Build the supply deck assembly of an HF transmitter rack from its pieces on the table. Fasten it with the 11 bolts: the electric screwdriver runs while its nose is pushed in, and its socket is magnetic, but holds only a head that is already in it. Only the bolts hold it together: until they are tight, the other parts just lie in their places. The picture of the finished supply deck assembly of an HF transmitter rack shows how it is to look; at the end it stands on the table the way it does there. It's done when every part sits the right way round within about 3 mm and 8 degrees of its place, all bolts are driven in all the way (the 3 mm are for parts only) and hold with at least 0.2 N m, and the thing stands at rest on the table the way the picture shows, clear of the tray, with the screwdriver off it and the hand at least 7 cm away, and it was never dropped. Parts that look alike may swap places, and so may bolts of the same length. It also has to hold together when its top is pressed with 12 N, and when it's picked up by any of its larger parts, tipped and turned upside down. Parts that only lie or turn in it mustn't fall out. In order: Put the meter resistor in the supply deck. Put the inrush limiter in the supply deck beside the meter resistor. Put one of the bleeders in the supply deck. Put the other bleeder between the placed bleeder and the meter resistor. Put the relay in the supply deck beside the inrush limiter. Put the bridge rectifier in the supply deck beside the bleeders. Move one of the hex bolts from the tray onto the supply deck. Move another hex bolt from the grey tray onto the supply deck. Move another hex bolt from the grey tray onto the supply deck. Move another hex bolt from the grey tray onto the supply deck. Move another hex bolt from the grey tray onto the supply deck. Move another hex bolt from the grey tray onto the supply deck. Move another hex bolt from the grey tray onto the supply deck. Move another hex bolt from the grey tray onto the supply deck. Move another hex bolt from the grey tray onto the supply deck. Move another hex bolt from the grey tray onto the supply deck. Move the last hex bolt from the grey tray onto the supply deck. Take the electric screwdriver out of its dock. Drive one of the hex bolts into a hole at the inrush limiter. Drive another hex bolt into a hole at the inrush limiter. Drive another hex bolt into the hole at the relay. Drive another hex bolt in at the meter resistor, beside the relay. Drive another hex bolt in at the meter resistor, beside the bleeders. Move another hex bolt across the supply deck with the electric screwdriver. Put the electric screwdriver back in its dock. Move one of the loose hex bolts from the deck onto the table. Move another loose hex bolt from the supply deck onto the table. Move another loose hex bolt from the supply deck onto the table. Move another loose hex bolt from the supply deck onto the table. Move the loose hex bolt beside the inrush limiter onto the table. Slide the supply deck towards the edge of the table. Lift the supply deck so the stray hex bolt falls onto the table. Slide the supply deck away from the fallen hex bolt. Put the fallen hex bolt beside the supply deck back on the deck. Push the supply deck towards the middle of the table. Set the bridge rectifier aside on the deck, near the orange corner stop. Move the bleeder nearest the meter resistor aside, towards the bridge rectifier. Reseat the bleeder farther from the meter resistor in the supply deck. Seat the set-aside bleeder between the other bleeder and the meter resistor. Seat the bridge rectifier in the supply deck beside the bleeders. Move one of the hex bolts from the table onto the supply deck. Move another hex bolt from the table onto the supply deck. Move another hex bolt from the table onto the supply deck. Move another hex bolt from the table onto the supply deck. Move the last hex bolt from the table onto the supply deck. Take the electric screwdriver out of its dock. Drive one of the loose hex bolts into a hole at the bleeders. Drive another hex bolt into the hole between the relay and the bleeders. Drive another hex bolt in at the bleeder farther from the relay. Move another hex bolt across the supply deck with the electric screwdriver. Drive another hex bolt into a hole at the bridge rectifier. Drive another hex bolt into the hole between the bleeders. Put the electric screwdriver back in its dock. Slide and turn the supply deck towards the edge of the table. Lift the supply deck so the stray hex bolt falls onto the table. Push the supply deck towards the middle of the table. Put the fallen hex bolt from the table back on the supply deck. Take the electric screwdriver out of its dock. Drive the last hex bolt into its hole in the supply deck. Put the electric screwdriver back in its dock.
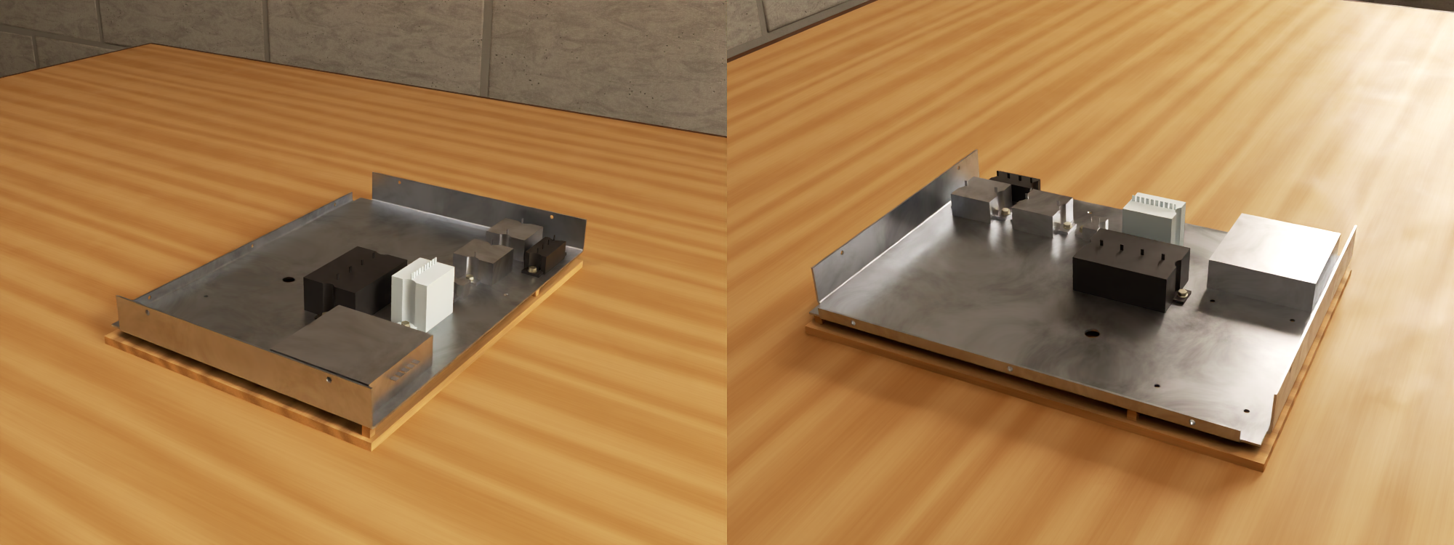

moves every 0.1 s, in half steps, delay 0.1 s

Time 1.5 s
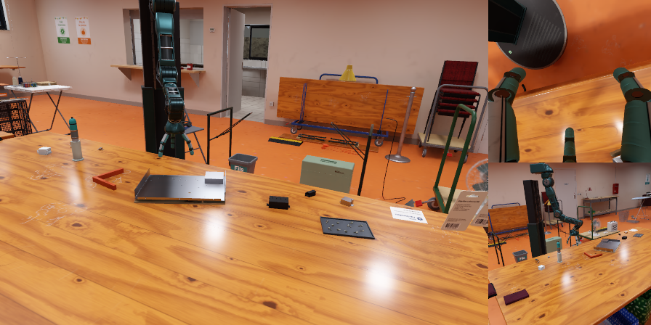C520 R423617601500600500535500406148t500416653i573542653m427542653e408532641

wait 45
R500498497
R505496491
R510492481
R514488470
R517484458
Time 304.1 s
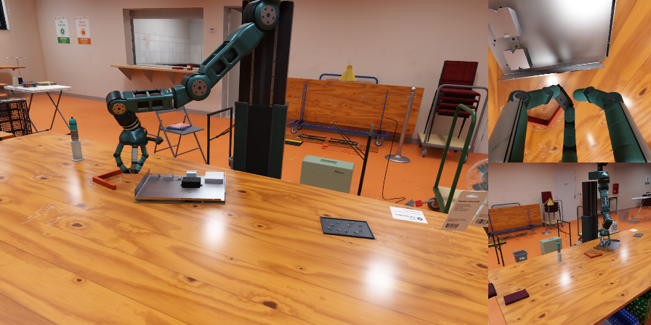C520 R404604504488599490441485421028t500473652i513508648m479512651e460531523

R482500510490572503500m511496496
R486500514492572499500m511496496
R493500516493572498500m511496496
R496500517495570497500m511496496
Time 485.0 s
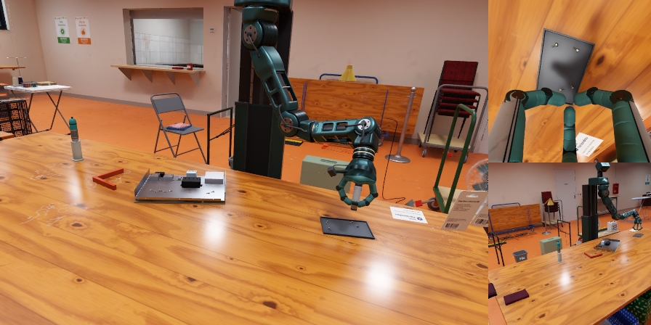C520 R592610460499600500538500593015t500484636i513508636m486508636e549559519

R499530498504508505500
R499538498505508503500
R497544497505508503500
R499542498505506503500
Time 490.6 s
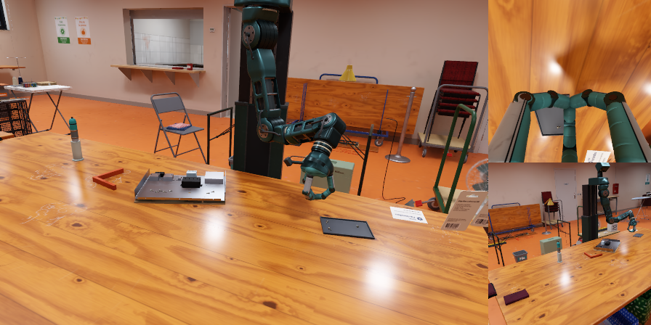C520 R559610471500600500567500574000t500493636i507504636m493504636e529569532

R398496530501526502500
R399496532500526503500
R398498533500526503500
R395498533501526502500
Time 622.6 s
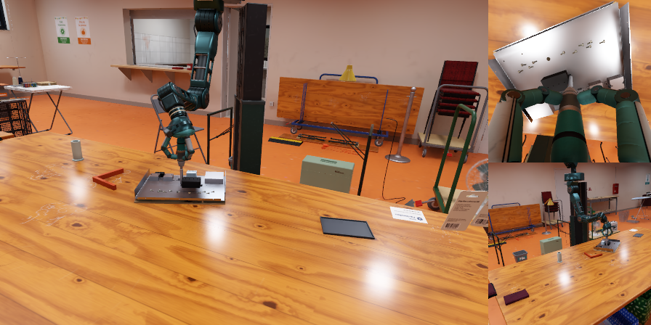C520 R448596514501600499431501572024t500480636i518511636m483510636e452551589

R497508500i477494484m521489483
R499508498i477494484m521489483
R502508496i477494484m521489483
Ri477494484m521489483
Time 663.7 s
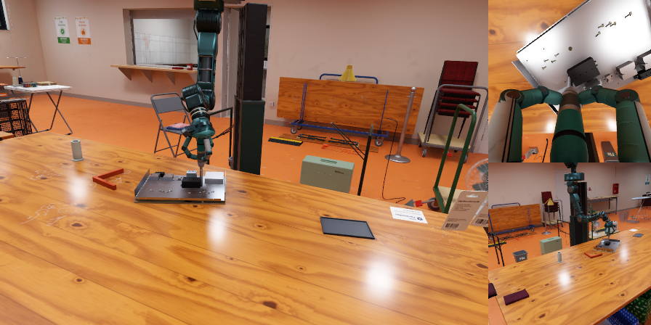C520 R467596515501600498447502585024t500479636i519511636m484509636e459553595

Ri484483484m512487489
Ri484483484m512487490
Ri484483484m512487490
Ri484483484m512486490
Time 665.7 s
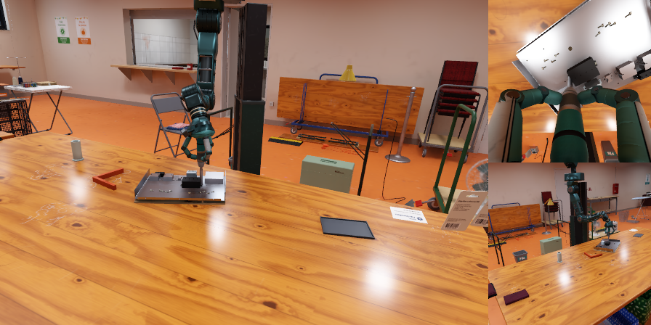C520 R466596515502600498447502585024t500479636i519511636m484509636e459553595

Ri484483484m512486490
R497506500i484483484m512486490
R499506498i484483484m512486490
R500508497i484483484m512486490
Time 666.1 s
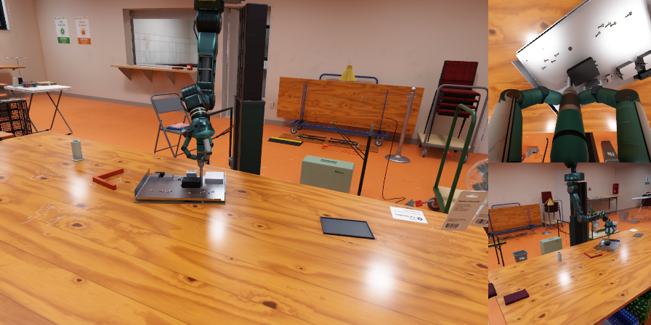C520 R466596515502600498447502585024t500479636i519511636m484509636e459553595

R503508500i484483484m512486490
R504506502i484483484m512486490
R504506505i484483484m512486490
R501506504i484483484m512486490
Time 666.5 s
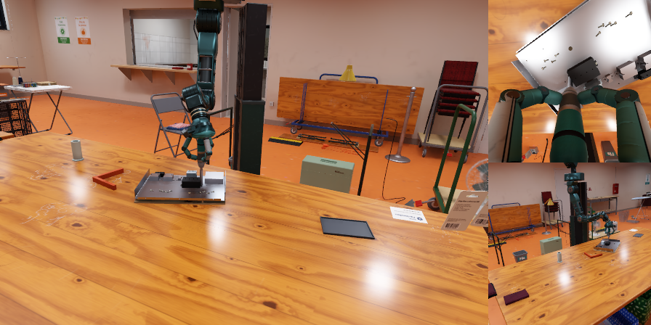C520 R467597515501600498447502585024t500479636i519511636m484509636e459553595

R498506504i484483484m512486490
R497506503i484483484m512486490
R497506500i484483484m512486490
Ri484483484m512486490
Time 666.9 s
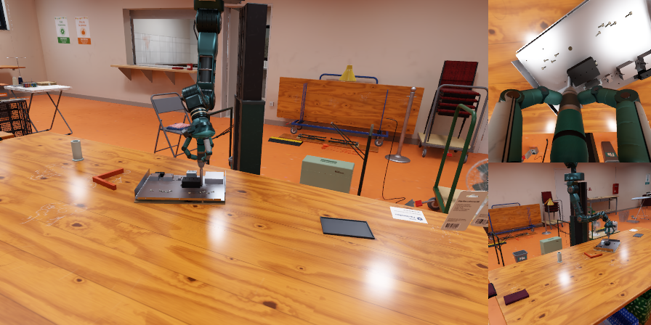C520 R467597515501600498447502585024t500479636i519511636m484509636e459553595

R498508501i484483484m512486490
Ri484483484m512486490
Ri484483484m512486490
Ri484482484m512486490
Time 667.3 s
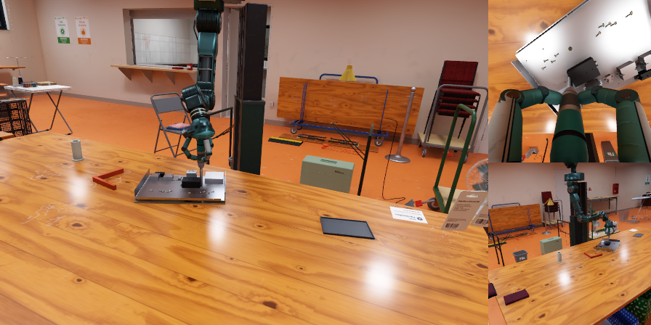C520 R467597515502600498447502585024t500479636i519511636m484509636e459553595

Ri484482484m512486490
R498502501i484482484m512486490
R498498501i484482484m512486490
R498496501i484482484m512486490
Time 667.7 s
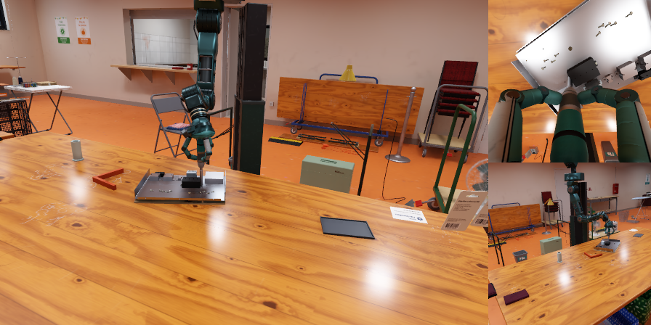C520 R466597515502600498447502585024t500479636i519511636m484509636e459553595

R498496501i484482484m512486490
R498494501i484482483m512486489
Rt500516488i484482483m512486489
Ri484482483m512486489
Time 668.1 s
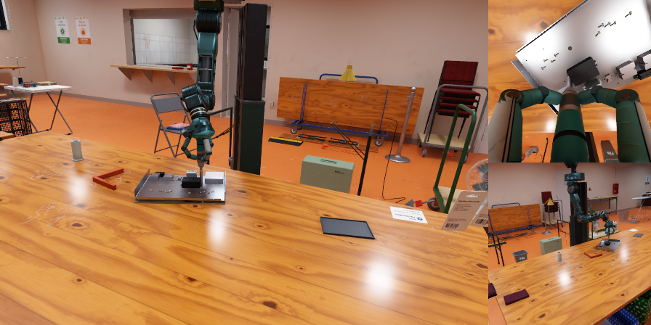C520 R466597515502600499447502585024t500479636i519511636m484509636e459553595

Ri484482483m512486489
Rt500515489i484482484m512486489
Ri484482484m512486489
R498496501t500516488i484482483m512486489
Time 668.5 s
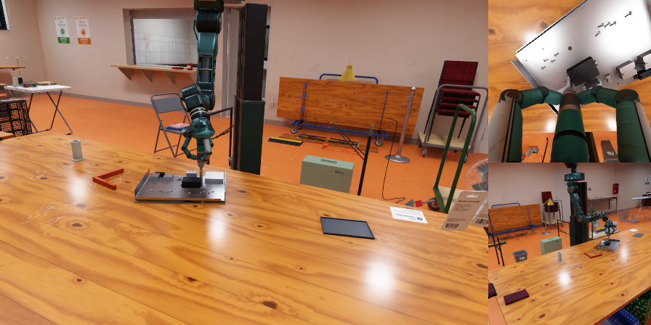C520 R466596515502600499447502585024t500479636i519511636m484509636e459553595

R500498500i484482483m512486489
R503502500500500503500i484482483m512486489
R503506500t500515489i484482483m512486489
R504508502501500504500i484482483m512486489
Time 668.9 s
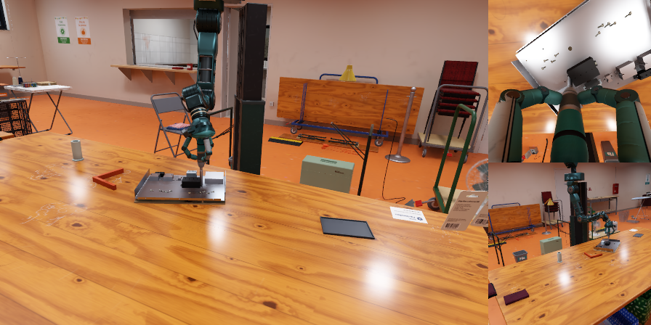C520 R467597515501600498447502585024t500480636i519511636m484509636e459553595

R504508502501500504500i484482484m512486489
R506508501i484482483m511486489
R503510500500500503500i484482483m511486489
R503508500501500504500i484482484m511486490
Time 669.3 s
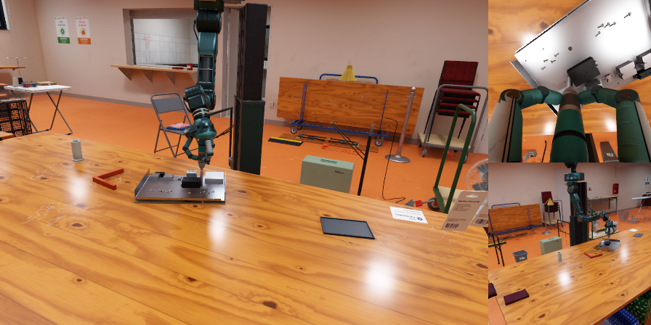C520 R467597515498600498447501585024t500479636i519511636m484509636e460553595

R503508500i484482484m511486490
R503508500500500503500i484482484m511486490
Ri484482484m512486490
R503508500i484482484m512486490
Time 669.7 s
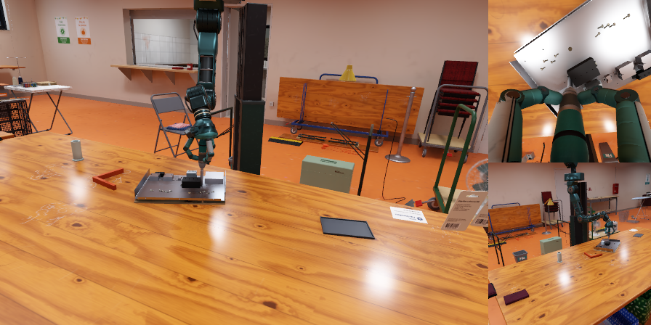C520 R468597515496600498446500584024t500480635i519511636m484510636e460553595

Ri484482484m512486490
R500508500i484482484m512486489
Ri484482484m512486489
Ri484482484m512486490
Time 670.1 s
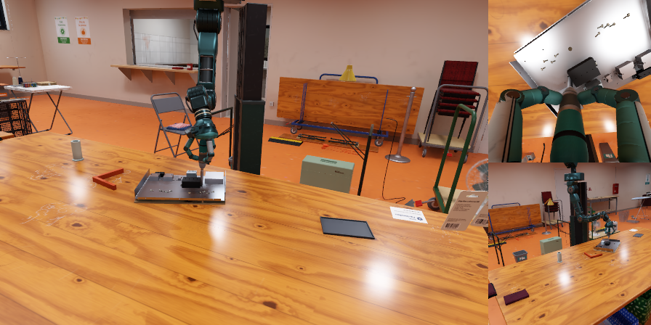C520 R468597515496600498447499585024t500480635i519511636m484510636e460553595

Ri484482484m512486490
Ri484482484m512486490
R500504500i484482484m512486490
R503500500i484482484m512486490
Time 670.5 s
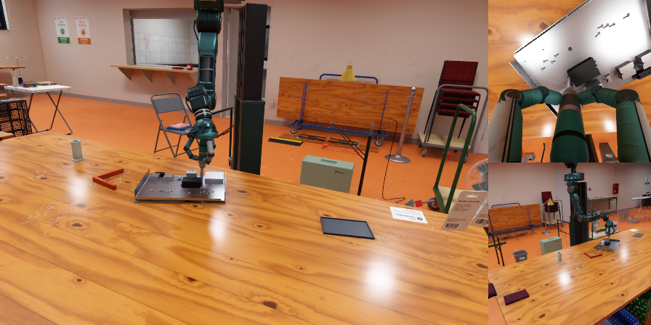C520 R468597515496600498447499585024t500480635i519511636m484510636e460553595

R501498502i484482484m512486489
R501498502i484482484m512486489
Ri484482484m512486489
Ri484482484m511486489
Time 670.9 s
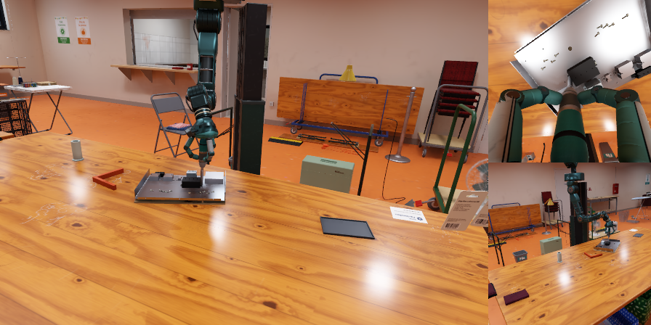C520 R468597515496600498447499585024t500480636i519511636m484509636e461553595

Ri484482484m511486489
Ri484482484m511486489
Ri484482484m511486489
Ri484482484m511486489
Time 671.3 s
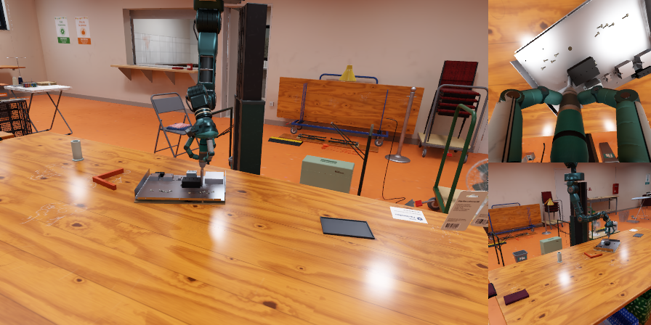C520 R468597515496600498447499585024t500480636i519511636m484509636e461553595

Ri484482484m511486489
R500498500i484482484m511486489
R500494500i484482484m511486489
R500492500i484482484m511486489
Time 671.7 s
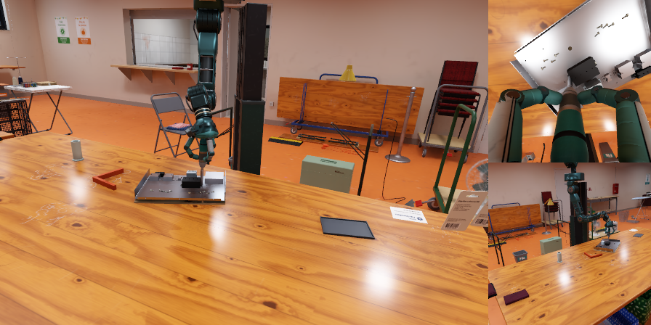C520 R468597515496600498447499585024t500480636i518511636m484509636e461553595

Ri485482484m511486489
R500490500i485482484m511486489
Ri485482484m511486489
Ri485482484m511486489
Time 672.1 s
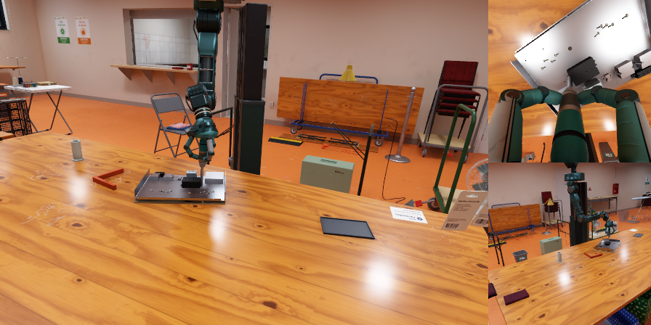C520 R468596515496600498447499585024t500480636i518511636m484509636e461553595

Ri485482484m511486489
Ri485482484m511486489
Ri485482484m511486489
Ri485482484m511486489
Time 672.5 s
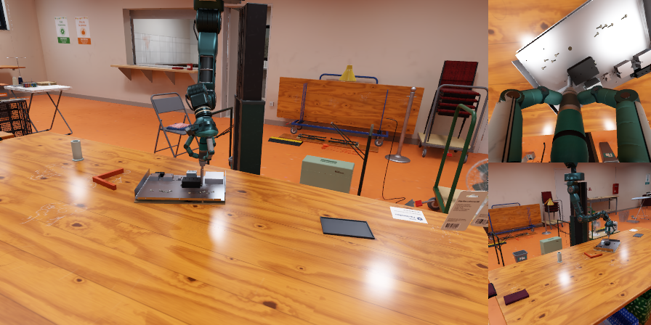C520 R468596515496600498447499585024t500480636i518511636m484509636e461553595

Ri485482484m511486489
Ri485482484m511486489
Ri485482484m511486489
Ri485482484m511486489
Ri485482484m511486489
Ri485482484m511486489
Ri485482484m511486489
Ri485482484m511486489
Ri485482484m511486489
Ri485482484m511486489
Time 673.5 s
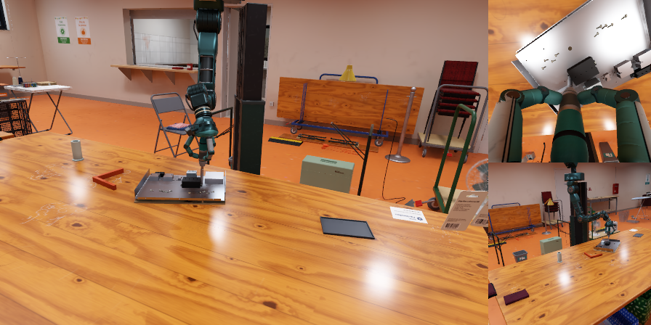C520 R468596515496600498447499585024t500480636i518511636m484509636e461553595

Ri485482484m511486489
Ri485482484m511486489
Ri485482484m511486489
Ri485482484m511486489
Ri485482484m511486489
Ri485482484m511485489
Ri485482484m511485489
Ri485482484m511485489
Ri485482484m511485489
Ri485482484m511485489
Ri485482484m511485489
Ri485482484m511485489
Ri485482484m511485489
Ri485482484m511485489
Ri485482484m511485489
Ri485482484m511485489
Ri485482484m511485489
Ri485482484m511485489
Ri485482484m511485489
Ri485482484m511485489
Ri485482484m511485489
R503496500i485482484m511485488
R503490500i485482484m511485488
R500478497502500499500i485482484m511485489
R498468491500500497500t500515490i485482484m511485489
R498462476501500494500i485482484m511485489
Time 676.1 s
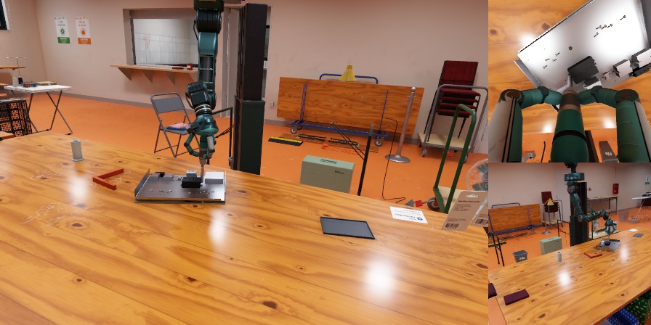C520 R468593514496600499447499585024t500480636i518511636m484509636e461553594

R499464464501500494500i485482484m511485488
R502476452501500494500i485482484m511485488
R503488448i485482484m511485488
R503494453i485482484m511485488
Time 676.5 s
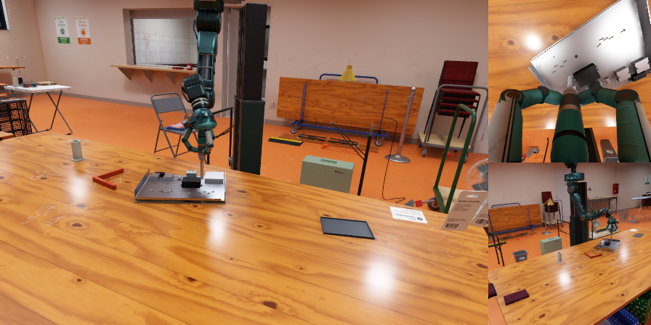C520 R468587506500600499447501585024t500480636i518511636m484509636e460550586

R503498466i485482484m511485488
Ri485482484m511485488
R500498497i485482484m511485488
Ri485482484m511485488
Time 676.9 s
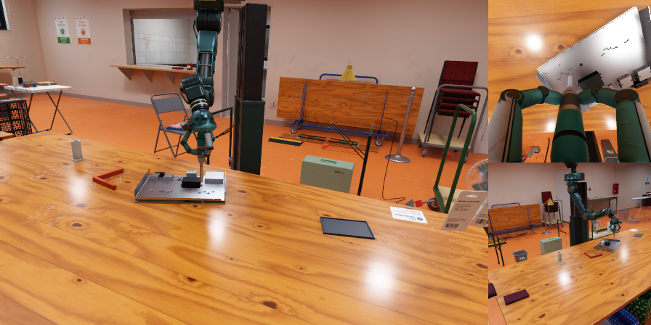C520 R469587500500600499447501585024t500480636i518511636m484509636e460547579

Ri485482484m511485488
Ri485482484m511485488
Ri485482484m511485488
Ri485482484m511485488
Ri485482484m511485488
Ri485482484m511485488
Ri485482484m511485488
Ri485482484m511485488
Ri485483484m511485488
Ri485483484m511485488
Ri485483484m511485488
Ri485483484m511485488
Ri485483484m511485488
R500500500i485483484m511485488
R499504498i485483484m511485488
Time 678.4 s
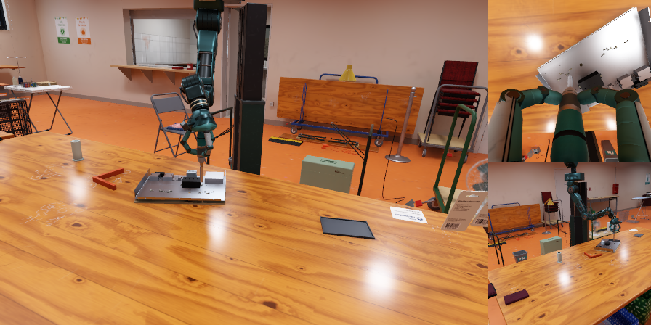C520 R469587500500600499447501585024t500480636i518511636m484509636e460547580

R499510496i485483484m511485488
R496518493i485483484m511485488
R496524493i485483484m511485488
R498528491i485483484m511485488
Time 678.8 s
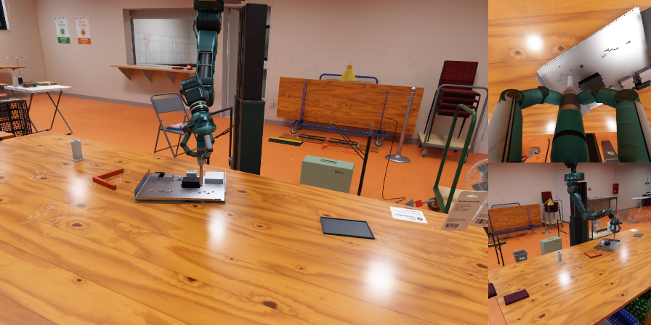C520 R468589499500600499447501585024t500480636i518511636m484509636e460546579

R499528493i485483484m511485488
R499522496i485483484m511485488
R499514498i485483484m511485488
R497508500i485483484m511485488
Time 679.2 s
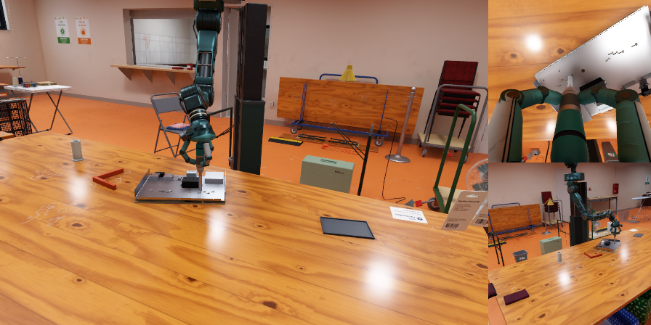C520 R468595498500600499447501585024t500480636i518511636m484509636e460546579

R498504501i485483484m511485488
Ri485483485m511485489
Ri485483485m511485489
Ri485483485m511485489
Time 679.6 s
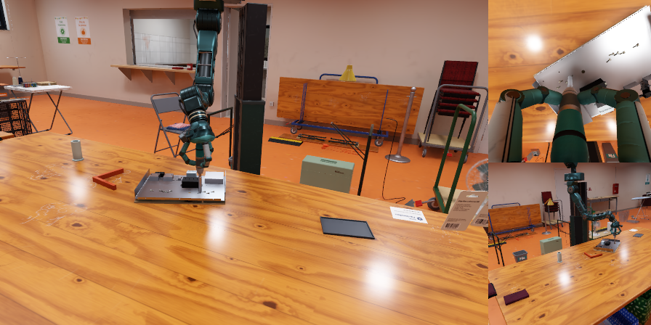C520 R468596498500600498447502585024t500479636i518511636m484509636e459546579

Ri485483485m511485489
Ri485483485m511485489
Ri485483485m511485489
R500504500i485483485m511485489
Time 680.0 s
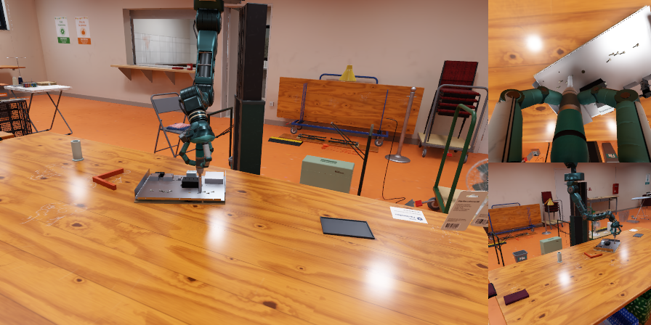C520 R468596498501600498447502585024t500479636i518511636m484509636e459546579

Ri485483485m511485489
Ri485483485m511485489
Ri485483485m511484489
Ri485483485m511484489
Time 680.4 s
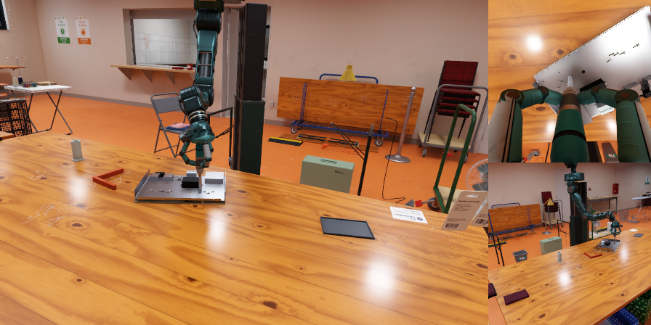C520 R468596498500600499447502585024t500480636i518511636m484509636e459546579

Ri485483485m511484489
Ri485483485m511484489
Ri485483485m511484489
Ri485483485m511484489
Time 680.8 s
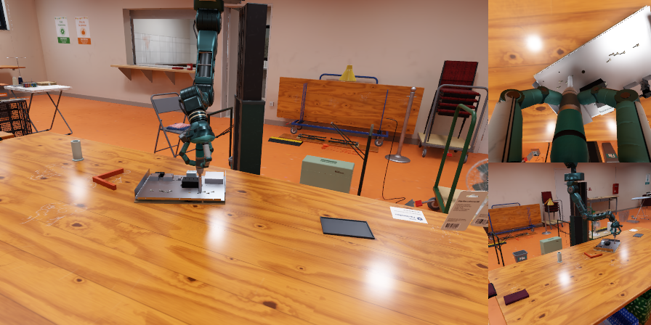C520 R468596498500600499447501585024t500480636i518511636m484509636e459546579

R498504501i485483485m511484489
R493502504i485483485m511484489
R485502504i485483485m511484489
R475502505i485483484m511484488
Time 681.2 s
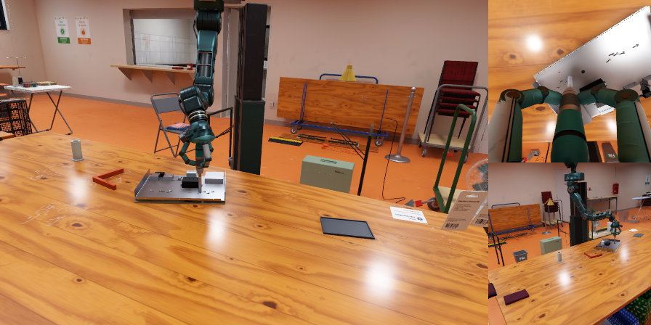C520 R467596498500600499447502585024t500479636i518511636m484509636e459546579

R475502505i485483484m511484488
R480502504t500514491i485483485m511484489
R488502502i485483485m511484489
Rt500515490i485483484m511484488
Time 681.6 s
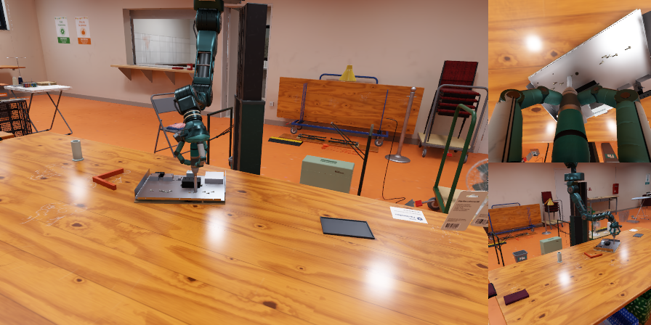C520 R463596498501600498447502585024t500479636i518511636m484509636e458547580

Ri485483485m511484489
Ri485483484m511484488
Ri485483485m511484489
Rt500514491i485483485m511484489
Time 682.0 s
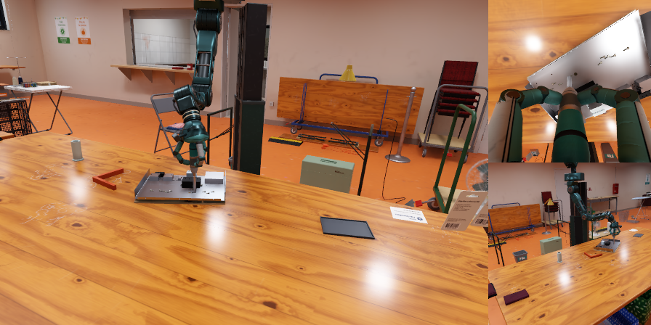C520 R462596498501600498447502585024t500480636i519511636m484509636e457547580

Ri485483485m511484489
R500500500t500515490i485483484m511484488
R498498501i485483485m511484489
Ri485483484m511484488
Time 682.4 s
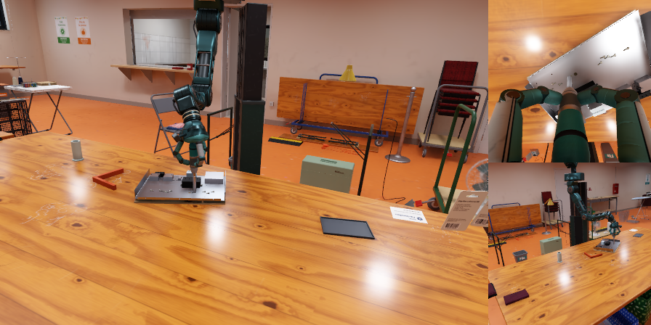C520 R462596499501600499447502585024t500479636i519511636m484509636e457547579

Ri485483484m511484488
R500496500i485483484m511484488
Ri485483484m511484488
Ri485483485m511484489
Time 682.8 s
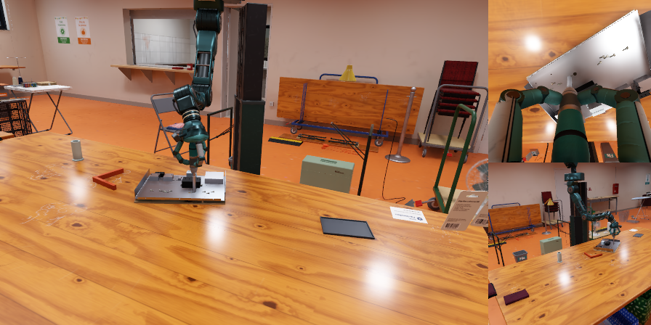C520 R462596499500600499447501585024t500480636i519511636m484509636e457547580

Ri485483485m511484489
Ri485483485m511484489
Ri485483485m511484489
Ri485483484m511484488
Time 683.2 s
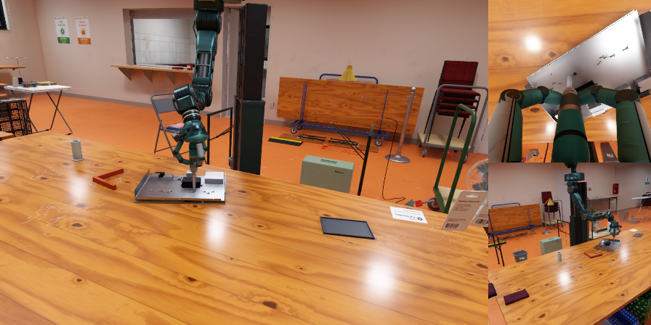C520 R462596499500600499447501585024t500480636i519511636m484509636e457547580

Ri485483484m511484488
Ri485483485m510484489
Ri485483485m510484489
Ri485483485m510484489
